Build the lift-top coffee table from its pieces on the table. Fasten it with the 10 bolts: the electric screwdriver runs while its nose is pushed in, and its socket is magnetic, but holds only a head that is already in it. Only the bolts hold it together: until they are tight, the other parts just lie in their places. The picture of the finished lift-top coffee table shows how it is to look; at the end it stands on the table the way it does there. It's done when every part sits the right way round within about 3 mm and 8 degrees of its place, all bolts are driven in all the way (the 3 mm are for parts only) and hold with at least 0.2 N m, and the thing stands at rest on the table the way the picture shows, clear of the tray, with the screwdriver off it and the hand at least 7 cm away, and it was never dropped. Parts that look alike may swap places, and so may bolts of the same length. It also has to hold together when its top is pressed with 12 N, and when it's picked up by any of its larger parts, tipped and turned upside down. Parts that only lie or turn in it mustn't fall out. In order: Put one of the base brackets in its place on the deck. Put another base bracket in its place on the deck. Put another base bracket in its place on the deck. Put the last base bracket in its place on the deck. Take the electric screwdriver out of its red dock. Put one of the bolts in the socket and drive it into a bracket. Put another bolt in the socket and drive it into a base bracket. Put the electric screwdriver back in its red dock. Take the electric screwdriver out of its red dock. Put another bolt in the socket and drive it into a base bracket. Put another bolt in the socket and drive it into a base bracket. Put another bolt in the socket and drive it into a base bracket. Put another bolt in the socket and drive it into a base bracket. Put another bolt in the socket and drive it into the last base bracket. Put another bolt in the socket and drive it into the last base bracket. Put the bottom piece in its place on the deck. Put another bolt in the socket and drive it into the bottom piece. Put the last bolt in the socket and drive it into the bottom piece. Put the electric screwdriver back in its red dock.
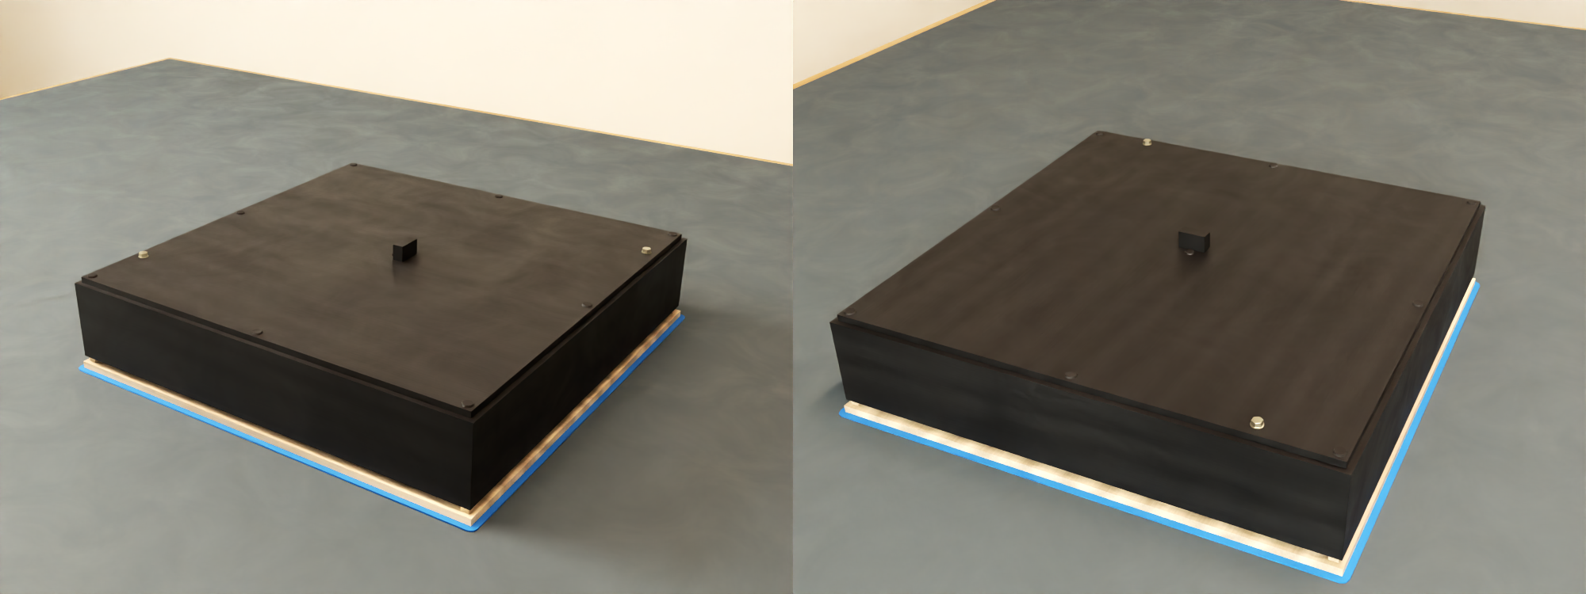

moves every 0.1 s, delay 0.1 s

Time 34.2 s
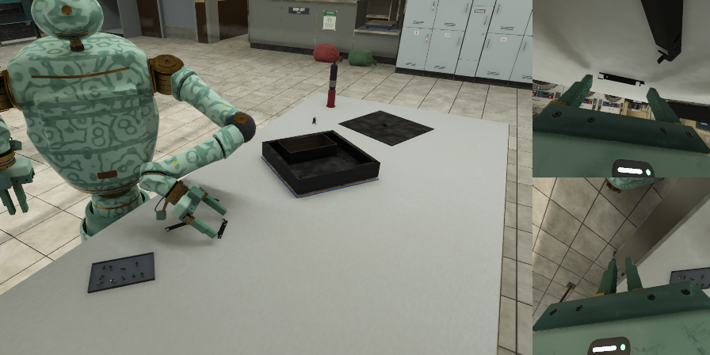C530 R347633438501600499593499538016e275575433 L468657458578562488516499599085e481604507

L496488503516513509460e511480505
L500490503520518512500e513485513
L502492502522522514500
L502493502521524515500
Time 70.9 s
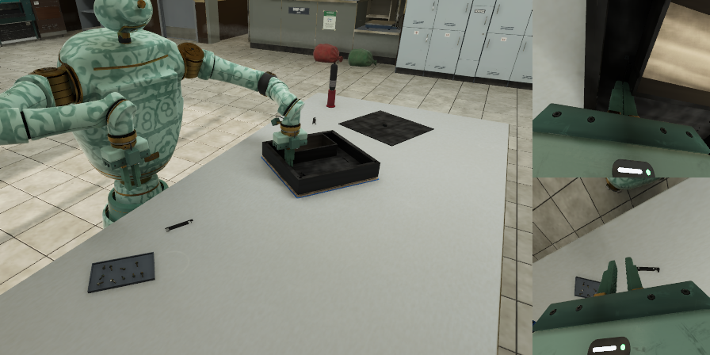C530 R409633467501600500568499574016e346575432 L521657542501600500593500538000e502602612

hold
L499501500
hold
L500501500
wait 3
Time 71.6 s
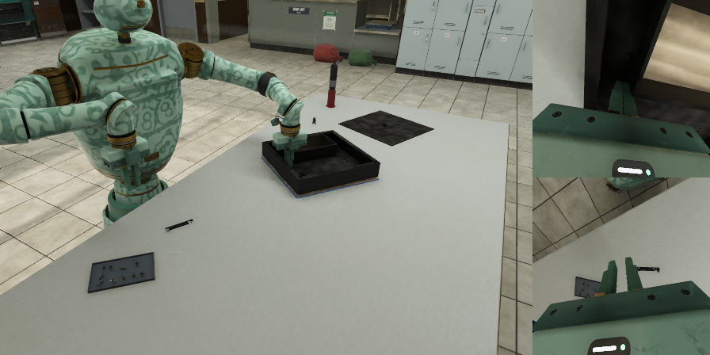C530 R409633467501600500568499574016e346575432 L521658542501600500593499538000e501602612

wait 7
L500502500
L500502500500500500514
L500502500500500500510
hold
hold
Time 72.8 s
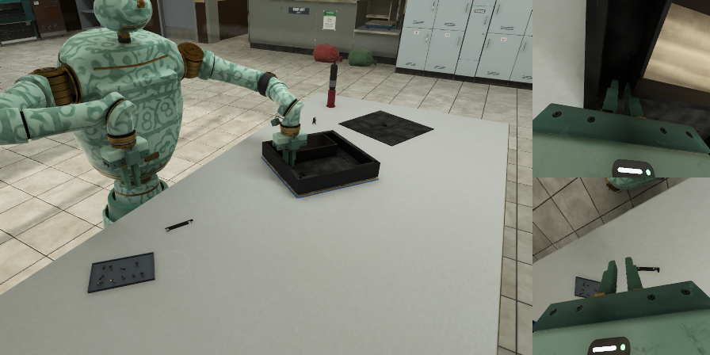C530 R409633467501600500568499574016e346575432 L521658542501600500593499538010e501602612

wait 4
L499501500
hold
hold
L498501500
L498500500
L499498500
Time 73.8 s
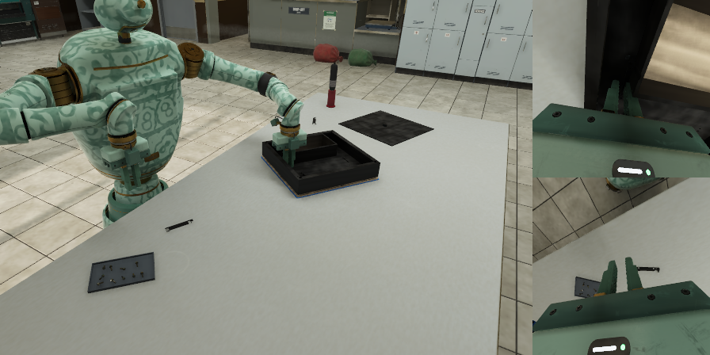C530 R409633467501600500568499574016e346575432 L521658542501600500593499538010e501602612

L499494500
L500488500
L500481500
L500474501
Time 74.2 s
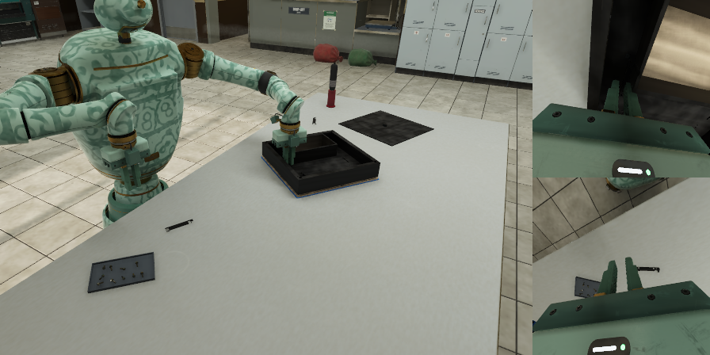C530 R409633467501600500568499573016e346575432 L521654542501600500593499538010e502601612

L501470501
L501470500
L500474500
L499481500
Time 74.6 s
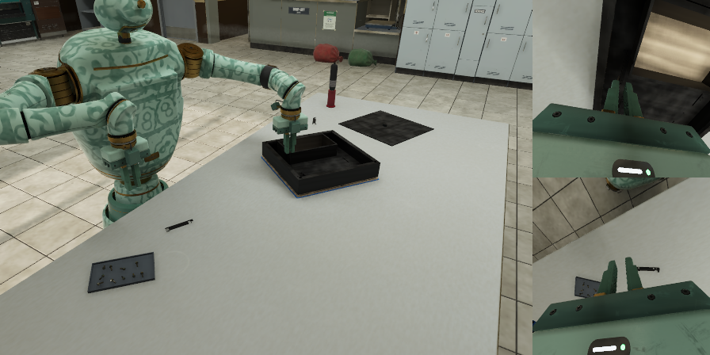C530 R409633467501600500568499573016e346575432 L521641542501600500593499538010e504595612

L499489501
L500495501
hold
hold
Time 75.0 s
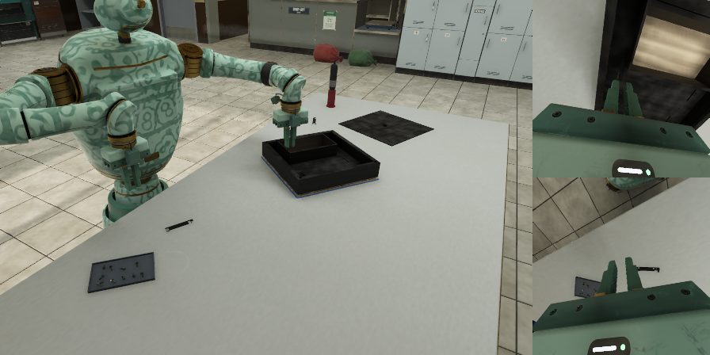C530 R409633467501600500568499574016e346575432 L521637542501600500593499538010e504592612

hold
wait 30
R501500500500500500540
R504502499502501501540
R510504496504502503540
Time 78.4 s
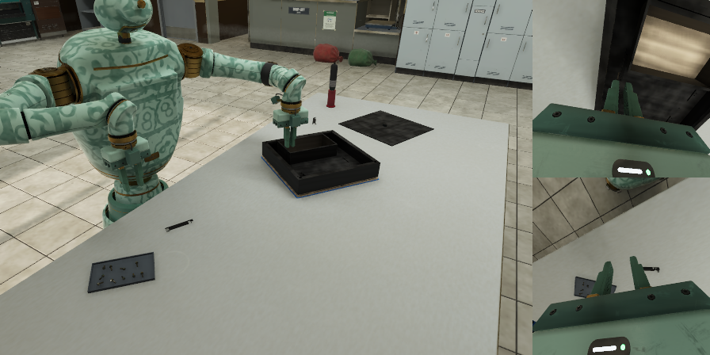C530 R410633467501600500568499573046e346575432 L521637542501600500593499538010e504592612

R518507493507504505540
R525511491509506507540
R532514489511507508500
R538516487513508510500
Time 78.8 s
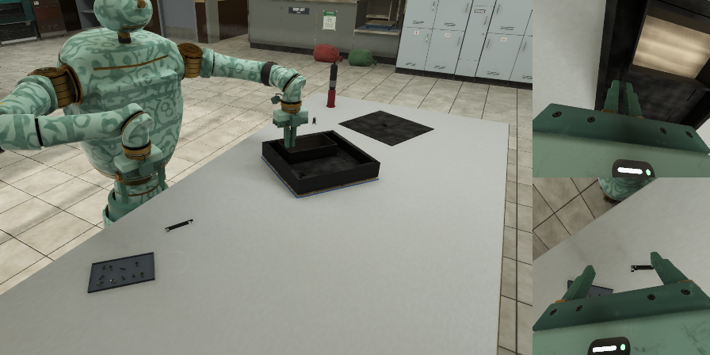C530 R417637464494599510572497569098e354577432 L521637542501600500593499538010e504592612

R539516486514508511500
R537515488512508510500
R533514490510507509500
R526511491508505507500
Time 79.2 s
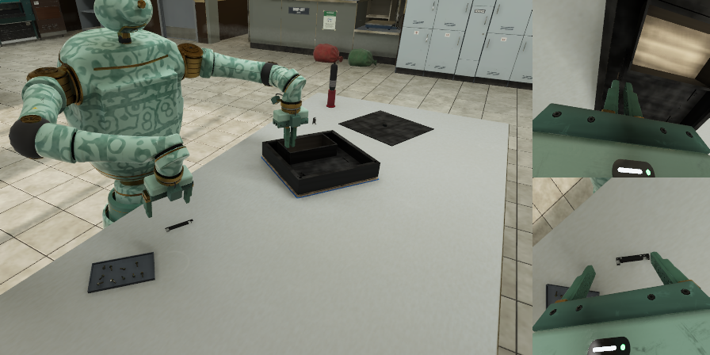C530 R435645458479592534581498558098e373582436 L521637542501600500593499538010e504592612

R518508494505504505500
R511504496503502503500
R504501498501501501500
R501500500
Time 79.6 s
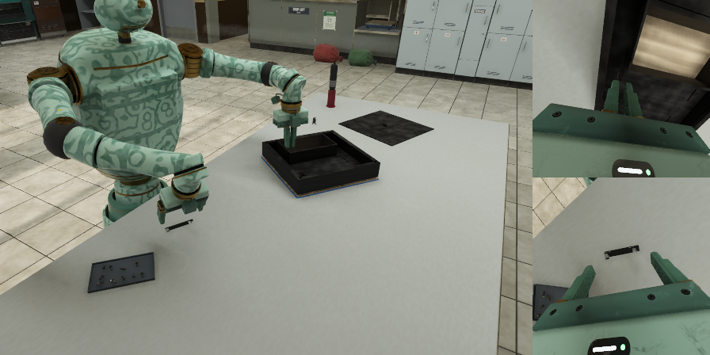C530 R443648455474587542584499554098e387585443 L521637542501600500593499538010e504592612

hold
hold
hold
hold
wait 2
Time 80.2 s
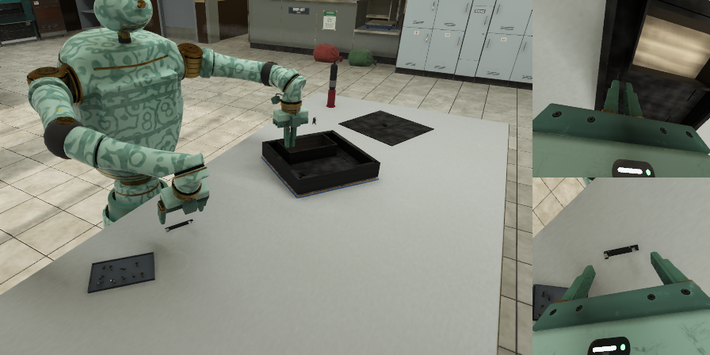C530 R443648455474587542584499554098e387585443 L521637542501600500593500538010e504592612

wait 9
R498501501501500501503
R497505504504500503500
R495510509507501504495
R492516512509501506500
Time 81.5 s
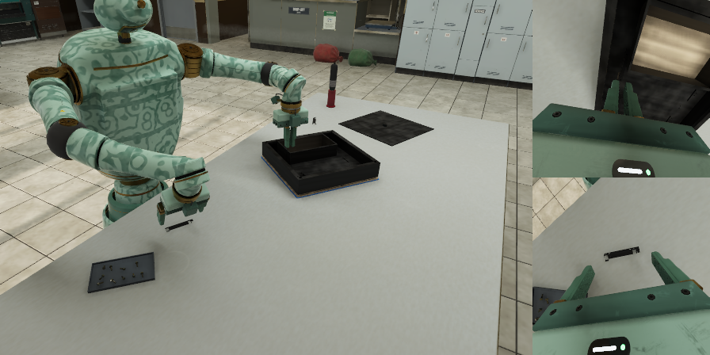C530 R442650456472584545584499554101e388586444 L521637542501600500593500538010e504592612

R490519513510501506500e505523507
R492517512507500504500
R494514509
R496511506
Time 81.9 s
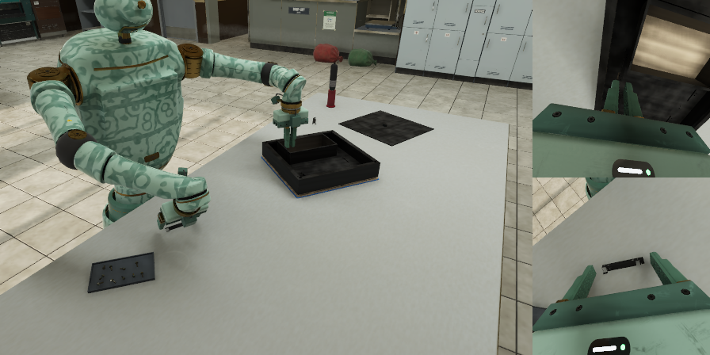C530 R439657462466576555585499553096e390594447 L521637542501600500593499538010e504592612

R497508504500501500500
R498505503
R499503502
hold
